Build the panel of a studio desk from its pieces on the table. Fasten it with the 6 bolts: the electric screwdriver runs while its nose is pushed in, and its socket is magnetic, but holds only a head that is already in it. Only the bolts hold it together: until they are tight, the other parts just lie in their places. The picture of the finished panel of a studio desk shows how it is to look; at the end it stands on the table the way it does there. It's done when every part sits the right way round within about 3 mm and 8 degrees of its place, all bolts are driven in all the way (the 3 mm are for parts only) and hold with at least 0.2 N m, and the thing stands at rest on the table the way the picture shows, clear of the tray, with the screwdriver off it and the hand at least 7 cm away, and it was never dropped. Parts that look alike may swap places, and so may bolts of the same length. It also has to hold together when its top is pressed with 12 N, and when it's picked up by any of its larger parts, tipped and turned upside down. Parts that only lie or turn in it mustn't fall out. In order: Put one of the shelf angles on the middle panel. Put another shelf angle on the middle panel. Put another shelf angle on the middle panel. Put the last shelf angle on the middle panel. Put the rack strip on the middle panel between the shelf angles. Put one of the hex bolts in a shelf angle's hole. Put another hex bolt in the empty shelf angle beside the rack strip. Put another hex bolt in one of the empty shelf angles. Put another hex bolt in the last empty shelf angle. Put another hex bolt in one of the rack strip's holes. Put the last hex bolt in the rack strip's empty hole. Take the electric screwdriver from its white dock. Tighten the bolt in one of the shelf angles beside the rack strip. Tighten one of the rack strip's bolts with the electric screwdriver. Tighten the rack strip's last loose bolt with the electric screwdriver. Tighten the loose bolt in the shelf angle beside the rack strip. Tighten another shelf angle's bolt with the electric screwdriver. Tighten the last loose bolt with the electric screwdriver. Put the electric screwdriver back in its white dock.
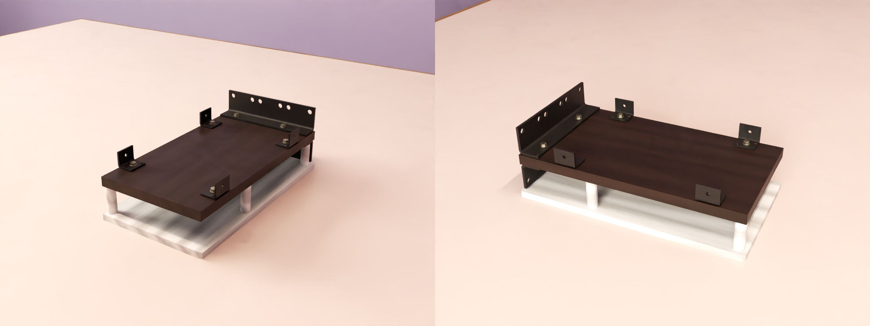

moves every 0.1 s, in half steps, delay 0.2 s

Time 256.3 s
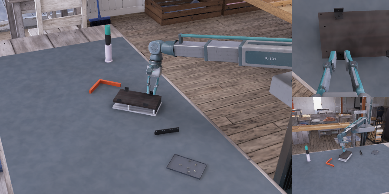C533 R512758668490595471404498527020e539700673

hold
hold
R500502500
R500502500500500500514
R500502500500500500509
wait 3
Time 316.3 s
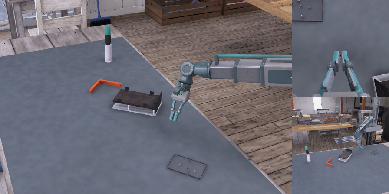C533 R535752606473586457409492541006e573699620

R454474611534496485500
R454476611534496485500
R452476609534494483500
R452476609534494483500
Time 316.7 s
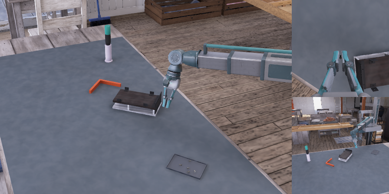C533 R527748625483595475407493536006e560691629

R454482607534494483500
R454490605532494485500
R456506601530494485500
R460520593528494485500
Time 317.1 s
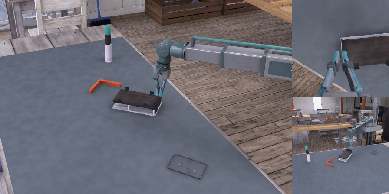C533 R519744644493600494405495532006e546686637

R470532573524496487500
R477536551518498492500
R487530528
R494524514
